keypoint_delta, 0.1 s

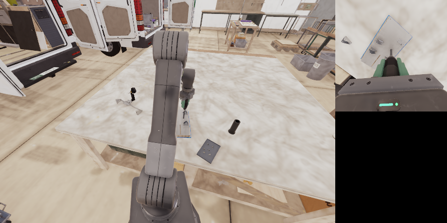R 121 572 682, 0 100 1, 76 0 65, 32. Base. Camera 736, 0 68 73, 100 0 0

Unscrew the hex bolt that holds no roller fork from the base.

R501499500527500517472501481 B500500500
